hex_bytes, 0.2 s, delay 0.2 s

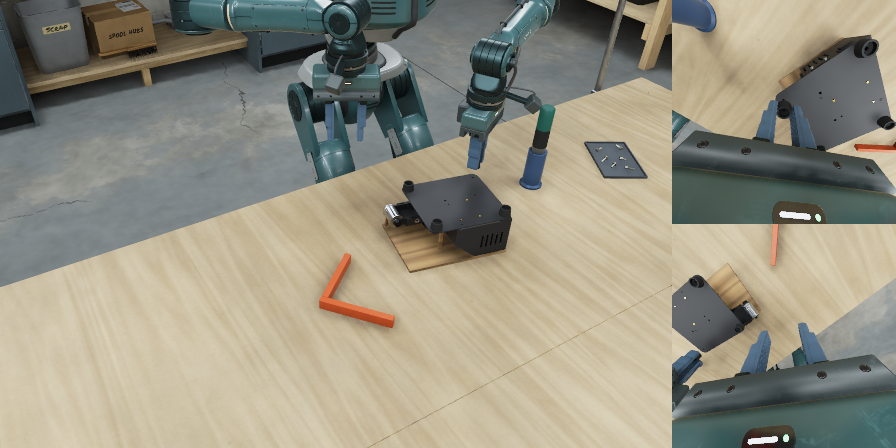R 17 568 967, -1 100 0, -100 -1 0, 40. L 273 666 1033, 0 100 0, -50 0 -87, 20. Base. Camera 794, 0 63 78, 100 0 0

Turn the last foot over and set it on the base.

800800800800800800A267FF80182A800800800FFD800800800
